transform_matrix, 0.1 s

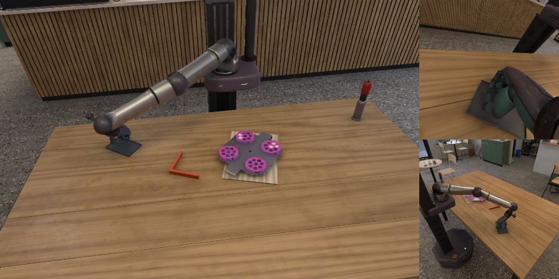R 320 -559 19, -19 -29 -94, -84 55 1, 6, tips 17 32 106, 18 62 108, 6 43 74, -10 40 66, -21 40 60. Base. Camera 1455 -187 877, -78 5 -62, 10 99 -4
matrix: -0.511 -0.838 -0.192 0.320 -0.788 0.545 -0.285 -0.559 0.344 0.006 -0.939 0.019; gripper: 0.006; thumb: 0.017 0.032 0.106; index: 0.018 0.062 0.108; middle: 0.006 0.043 0.074; ring: -0.010 0.040 0.066; little: -0.021 0.040 0.060
base: 0.000 0.000 0.000

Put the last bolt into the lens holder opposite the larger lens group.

matrix: -0.511 -0.839 -0.189 0.317 -0.789 0.545 -0.285 -0.565 0.342 0.003 -0.940 0.002; thumb: 0.017 0.031 0.106; index: 0.017 0.061 0.108
